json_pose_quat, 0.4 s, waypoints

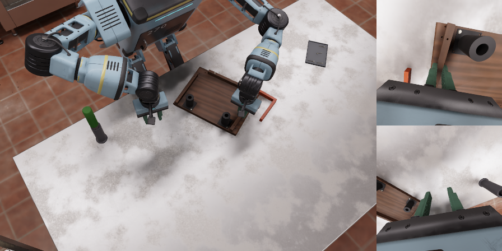R 440 -275 943, -1 0 -100, -25 -97 0, 40. L 552 84 794, -1 0 -100, -93 -36 1, 12. Base. Camera 995 -508 1961, -39 28 -88, 57 82 1
{"right": {"position": [0.440, -0.275, 0.943], "rotation": [0.000, 0.992, -0.124, -0.005], "gripper": 0.040}, "left": {"position": [0.552, 0.084, 0.794], "rotation": [0.003, 0.825, -0.565, -0.004], "gripper": 0.012}, "base": [0.000, 0.000, 0.000]}

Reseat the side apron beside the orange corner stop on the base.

{"left": {"position": [0.548, 0.083, 0.818], "rotation": [0.003, 0.839, -0.544, 0.000], "gripper": 0.000}}
